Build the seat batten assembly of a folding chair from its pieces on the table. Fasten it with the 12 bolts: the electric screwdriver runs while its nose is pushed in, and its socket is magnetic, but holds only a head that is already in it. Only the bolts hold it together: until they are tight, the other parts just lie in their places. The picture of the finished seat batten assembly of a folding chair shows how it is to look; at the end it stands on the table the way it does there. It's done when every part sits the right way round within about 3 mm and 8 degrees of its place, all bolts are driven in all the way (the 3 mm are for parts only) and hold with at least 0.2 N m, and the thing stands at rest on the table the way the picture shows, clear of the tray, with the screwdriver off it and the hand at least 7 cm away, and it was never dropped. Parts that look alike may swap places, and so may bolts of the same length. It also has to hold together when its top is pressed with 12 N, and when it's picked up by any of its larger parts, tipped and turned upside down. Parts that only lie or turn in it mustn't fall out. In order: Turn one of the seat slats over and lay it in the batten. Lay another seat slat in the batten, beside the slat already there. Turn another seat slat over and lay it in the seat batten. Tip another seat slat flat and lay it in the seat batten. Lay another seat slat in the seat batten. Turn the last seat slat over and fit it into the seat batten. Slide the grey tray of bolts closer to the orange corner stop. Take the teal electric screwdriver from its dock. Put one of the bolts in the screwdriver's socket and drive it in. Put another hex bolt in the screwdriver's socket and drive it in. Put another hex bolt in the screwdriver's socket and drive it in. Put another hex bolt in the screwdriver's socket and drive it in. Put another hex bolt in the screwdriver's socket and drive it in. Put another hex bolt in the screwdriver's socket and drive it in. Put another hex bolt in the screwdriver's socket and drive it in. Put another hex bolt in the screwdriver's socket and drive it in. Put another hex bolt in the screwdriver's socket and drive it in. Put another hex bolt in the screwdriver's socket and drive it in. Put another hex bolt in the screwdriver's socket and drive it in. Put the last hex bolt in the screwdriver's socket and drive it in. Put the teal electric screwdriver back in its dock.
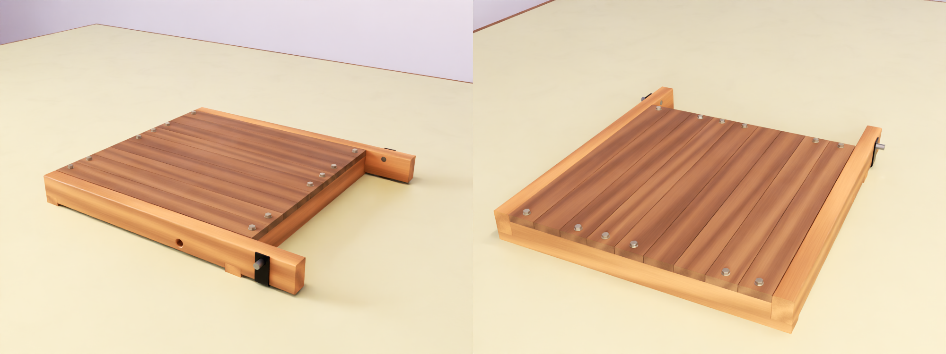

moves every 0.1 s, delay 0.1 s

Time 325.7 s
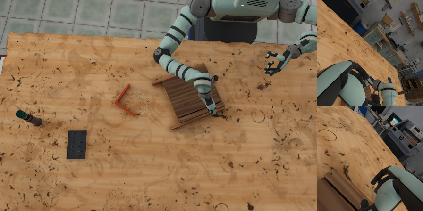C576 R565846337507600504539501408024t513514591i513566592m506536562e506833403 L615778368400500504504450587025t513487591i513435592m505464562e724783417

Rt502512497i502489496m500500497
Rt501508498i501493498m500500497
Rt500492502i499507503m500500503
hold
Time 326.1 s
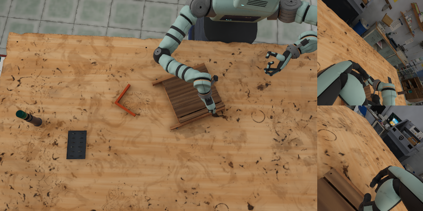C576 R565846337507600504539501408006t514526588i515554588m506536559e506833403 L615778368400500504504450587025t513487591i513435592m505464562e724783417

Ri499507502
hold
hold
hold
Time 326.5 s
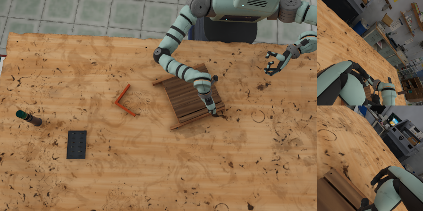C576 R565846337507600504539501408021t514516591i514563591m506536563e506833403 L615778368400500504504450587025t513487591i513435592m505464562e724783417

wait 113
R499499502t499496500i499504500
R496501504501500501500t499491503i499510504
R492503506502500502500t499486509i499515510
R490504508502500503500t500486512i500517512
R489504510502501503500t500484509i500513508
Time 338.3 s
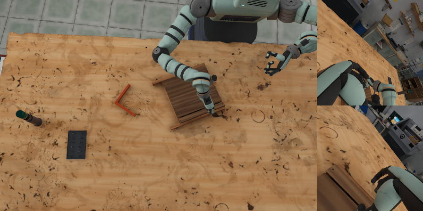C576 R562848339504600506539504408043t513503600i512580602m506536563e504833404 L615778368400500504504450587025t513487591i513435592m505464562e724783417

R488505510503501503500t501488504
R488505509503501502500t500493501i500504500
R489504509503501502500t499497499
R489504510503500503500
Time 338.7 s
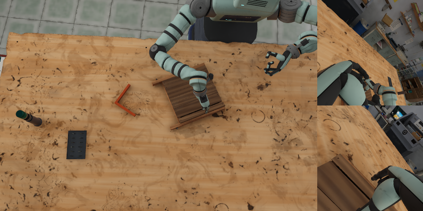C576 R557851343501599510537509408059t513490603i512587604m506536563e500832408 L615778368400500504504450587025t513487591i513435592m505464562e724783417

R489505510502500503500t500499500
R491505508502500502500
R495504505
R498504502501501501500
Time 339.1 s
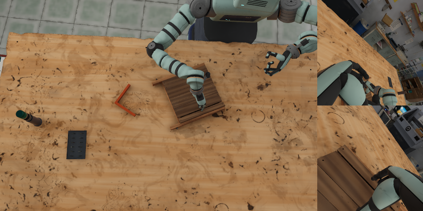C576 R553853346498599513537513408060t513489603i512587604m506536563e497832410 L615778368400500504504450587025t513487591i513435592m505464562e724783417

R499503501
R500501500
R501500499
R501499499
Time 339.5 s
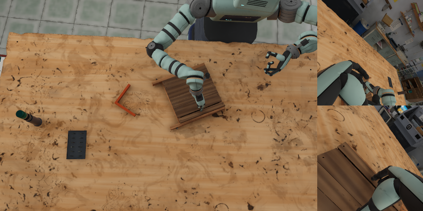C576 R553855346497599513536514408060t513489603i512587604m506536563e498833410 L615778368400500504504450587025t513487591i513435592m505464562e724783417

R501498499
R502498498
R502499498
R502499498
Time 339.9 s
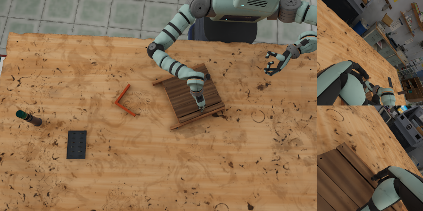C576 R554855344497599513536514408060t513489603i512587604m506536563e499833409 L615778368400500504504450587025t513487591i513435592m505464562e724783417

R501499498
R501499498i501503499
R501499497i501504498
R501499497i501505498
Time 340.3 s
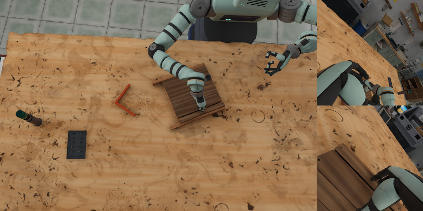C576 R554855343497599513536513408058t513489603i513585605m506536563e500833408 L615778369400500504504450587025t513487591i513435592m505464562e724783417

R501500497i501507498
R501500497i500509497
R501501497i500509496
R502501497i500507497
